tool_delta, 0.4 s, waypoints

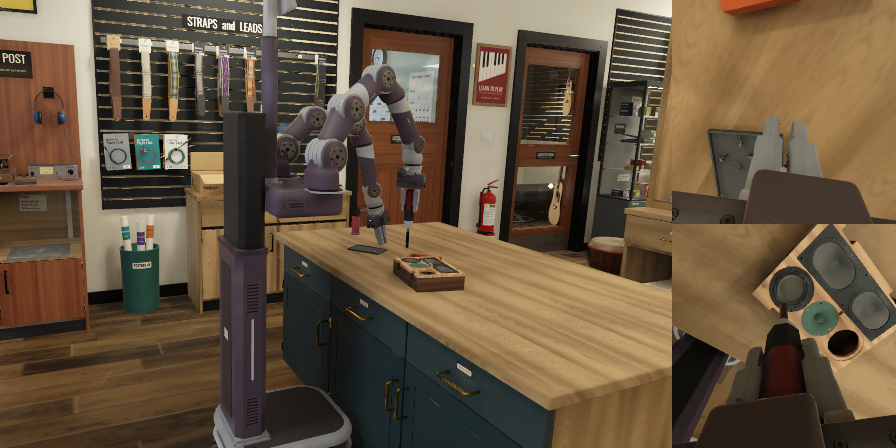R 271 301 1887, 0 100 0, 94 0 -34, 31. L 206 487 2160, 24 96 10, -66 24 -71, 9. Base. Camera 554, 1 19 98, 100 -3 0

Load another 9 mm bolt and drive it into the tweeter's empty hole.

R494503501499500502469 L483488507493496510510 B500500500
